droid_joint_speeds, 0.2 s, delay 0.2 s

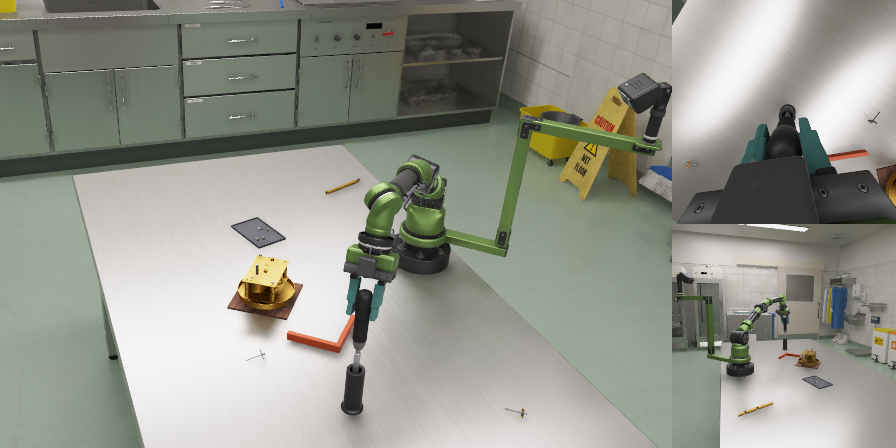R joints -7 52 -15 30 -16 94 -32, 636 29 252, 34 1 -94, 5 -100 1, 36. Camera 1715 333 1079, -82 -28 -50, -36 93 7

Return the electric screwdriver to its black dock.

[0.00, 0.09, 0.03, 0.08, 0.04, -0.14, 0.05, 1.00]
